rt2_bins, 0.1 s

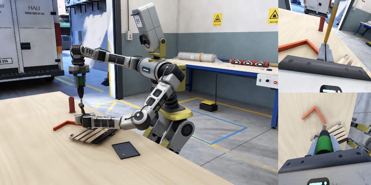R 492 -100 1021, 0 1 -100, -90 -44 -1, 37. L 491 -90 833, -1 -99 -17, -100 1 0, 2. Base. Camera 666 1271 1306, -36 -90 -24, -93 37 -1

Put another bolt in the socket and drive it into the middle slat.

0 128 128 128 128 127 161 255 128 128 128 128 128 129 255 128 128 128
